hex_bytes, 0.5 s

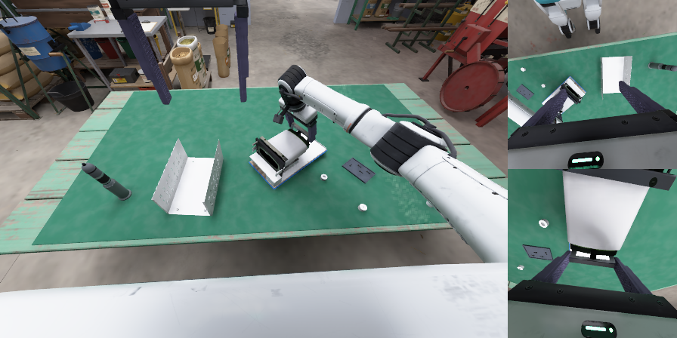R 192 465 523, 34 90 26, -60 0 80, 103. L -89 168 288, 0 100 0, -100 0 -5, 128. Base. Camera 602, 0 81 58, 100 0 0

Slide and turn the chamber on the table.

7D57D58A88378C588D468800800800800800800000800800800
